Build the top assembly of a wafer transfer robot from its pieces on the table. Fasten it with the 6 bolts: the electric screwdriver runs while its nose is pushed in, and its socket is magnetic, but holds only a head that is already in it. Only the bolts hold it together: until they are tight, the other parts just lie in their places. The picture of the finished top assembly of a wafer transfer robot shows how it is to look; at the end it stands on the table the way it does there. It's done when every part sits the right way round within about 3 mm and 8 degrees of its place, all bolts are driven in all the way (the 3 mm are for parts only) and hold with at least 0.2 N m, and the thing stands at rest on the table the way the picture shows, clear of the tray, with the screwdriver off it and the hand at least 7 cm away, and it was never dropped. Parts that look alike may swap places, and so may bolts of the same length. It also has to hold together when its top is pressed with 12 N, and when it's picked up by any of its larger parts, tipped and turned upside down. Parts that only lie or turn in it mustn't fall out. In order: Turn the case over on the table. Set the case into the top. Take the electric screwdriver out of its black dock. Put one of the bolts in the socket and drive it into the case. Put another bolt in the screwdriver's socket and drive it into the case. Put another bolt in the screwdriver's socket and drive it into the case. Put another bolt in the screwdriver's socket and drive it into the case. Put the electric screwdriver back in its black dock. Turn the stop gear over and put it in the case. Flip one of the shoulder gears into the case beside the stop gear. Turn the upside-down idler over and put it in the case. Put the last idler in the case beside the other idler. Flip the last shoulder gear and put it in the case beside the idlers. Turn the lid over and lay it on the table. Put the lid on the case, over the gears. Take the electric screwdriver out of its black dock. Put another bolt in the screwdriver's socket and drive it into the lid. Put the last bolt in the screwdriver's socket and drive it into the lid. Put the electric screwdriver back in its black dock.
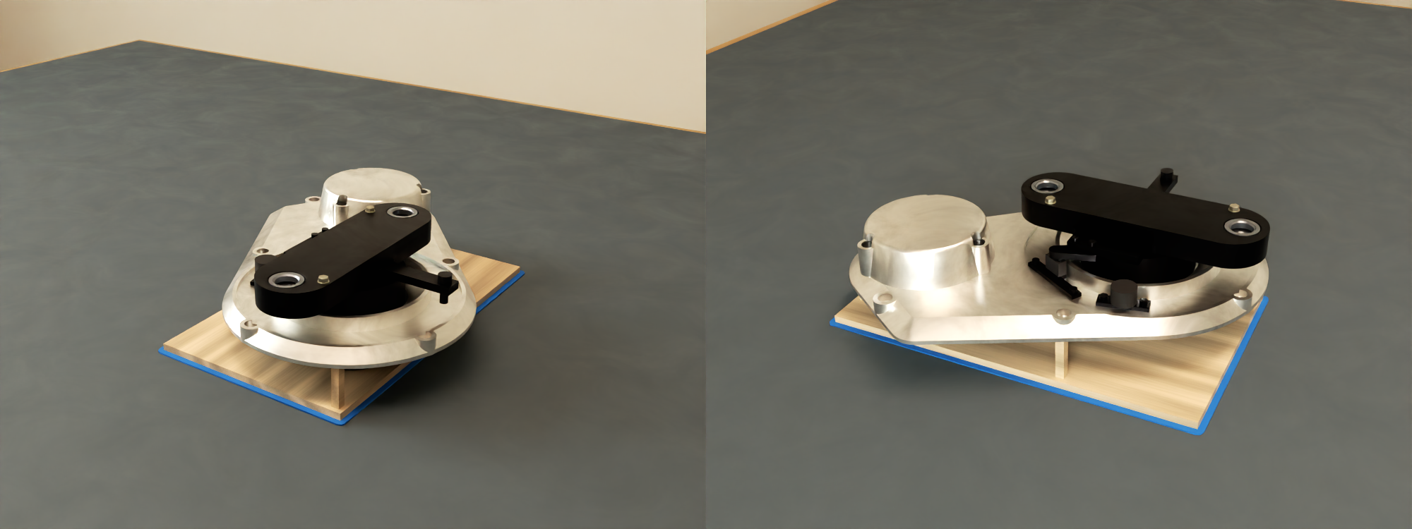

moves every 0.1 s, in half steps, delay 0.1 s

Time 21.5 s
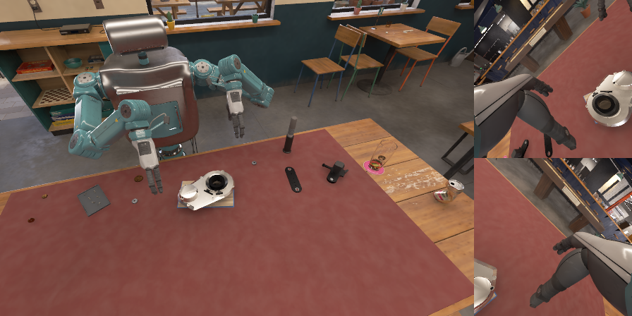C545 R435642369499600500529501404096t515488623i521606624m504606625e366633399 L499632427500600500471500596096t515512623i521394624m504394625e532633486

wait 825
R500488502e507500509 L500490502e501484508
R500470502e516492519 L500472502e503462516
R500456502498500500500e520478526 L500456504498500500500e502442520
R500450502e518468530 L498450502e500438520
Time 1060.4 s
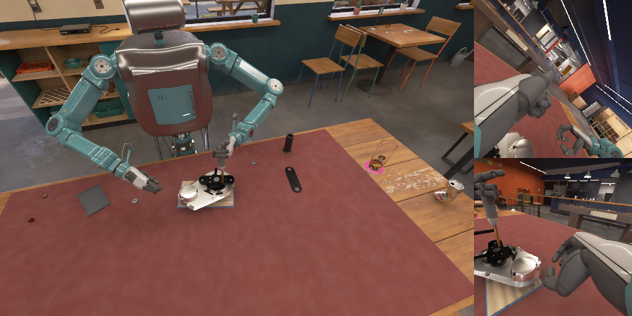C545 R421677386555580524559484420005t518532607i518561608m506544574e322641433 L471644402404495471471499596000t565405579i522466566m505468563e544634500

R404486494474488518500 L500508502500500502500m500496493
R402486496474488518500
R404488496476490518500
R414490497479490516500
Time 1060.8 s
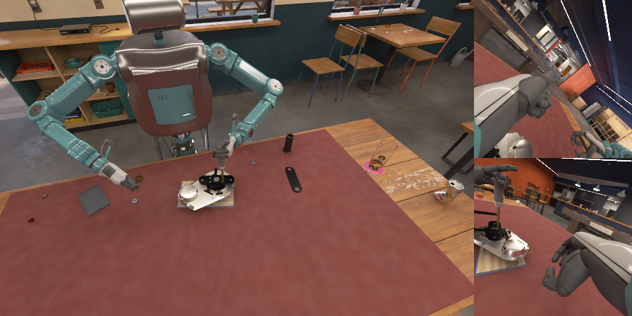C545 R400674385542590512567478430005t518532607i518561608m506544574e308629438 L471644402404495471471499596000t565405579i522466566m505469562e544634501

R430492496481492514500
R446496497487494511500 L502510500
R466496497491496507500
R484498499
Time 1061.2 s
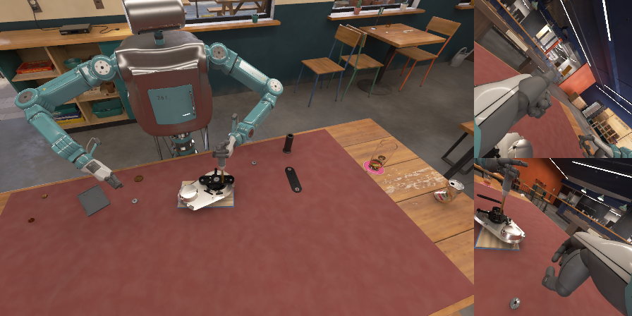C545 R386673384533594502573476436005t518532607i518561608m506544574e300619444 L471645402404495471471499596000t565405579i522466566m505469562e544634500

hold
hold
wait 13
L500502500
L500488500
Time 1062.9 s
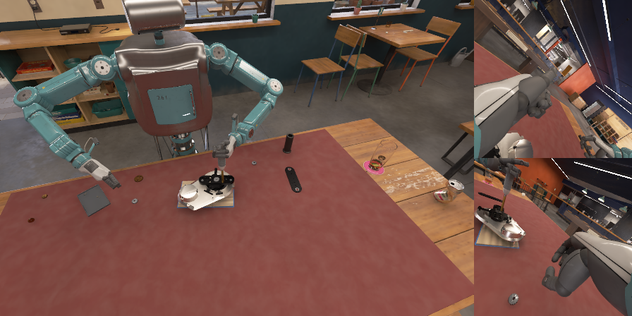C545 R384672384532595501574476437005t518532607i518561608m506544574e299618445 L471645402404495471471499596000t565405579i522466566m505469562e544634500

L502470500i500498495m500496494
L502446500
L502440500
L500448500
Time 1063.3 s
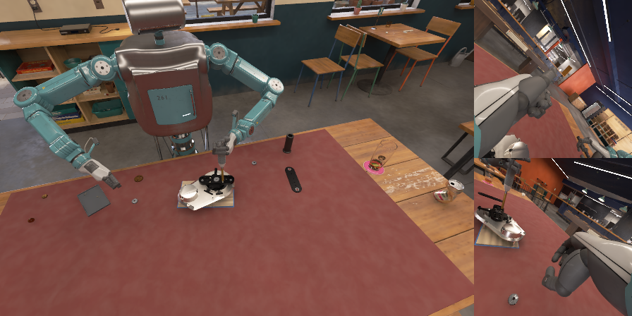C545 R385672383532595501574476437005t518532607i518561608m506544574e299618445 L472639402404494471471498596000t565405579i521466566m505469562e545633501

L498462500
L498480502
hold
L500500500
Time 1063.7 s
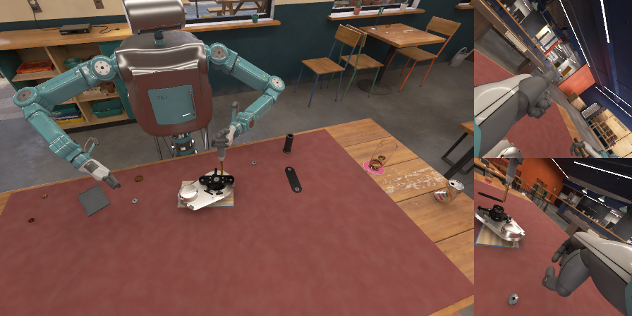C545 R385672383532595501574476437005t518532607i518561608m506544574e299618445 L471631402404494471471498596000t565405579i521466566m505469562e546631502

hold
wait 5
B498503500
B490511500
B481523501
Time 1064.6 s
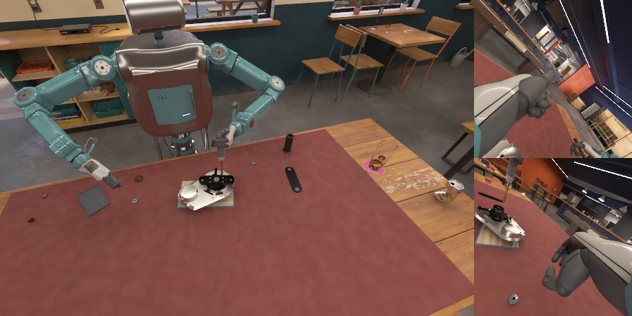C545 R385673384532595502574476437005t518532607i518561608m506544574e300618445 L471631402404494471471498596000t565405579i521466566m505469562e546632502

B472534501
B466540501
B465542501
B467540501
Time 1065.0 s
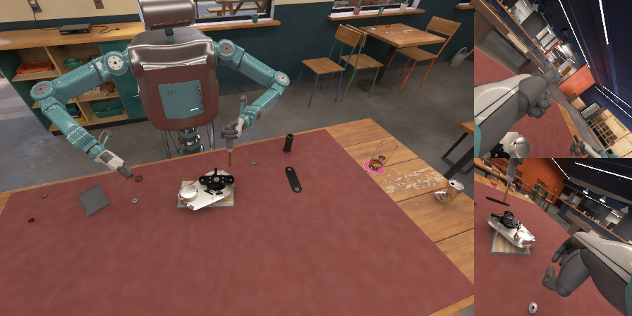C545 R395672398532595502574476437005t518532607i518561608m506544574e309618459 L481631417405494471471498596000t565405579i521466566m505469562e555632517

B471534501
B479525500
B489513500
hold
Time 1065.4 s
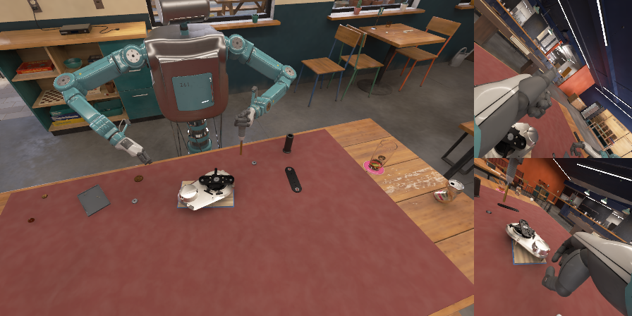C545 R406672415532595501574476437005t518532607i518561608m506544574e320618476 L493631435405494471471499596000t565405579i521466566m505469562e566632534

hold
hold
hold
hold
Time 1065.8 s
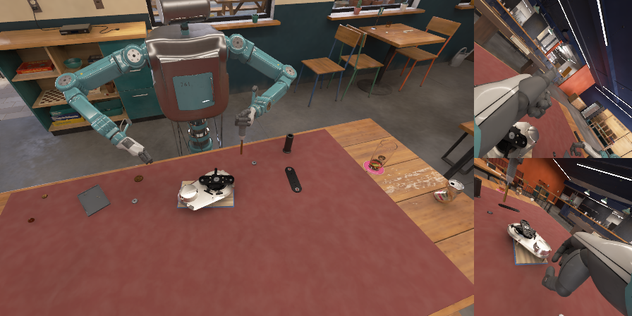C545 R406673415532595502574476437005t518532607i518561608m506544574e321618476 L493631435405494471471498596000t565405579i521466566m505469562e567632534

hold
hold
hold
hold
hold
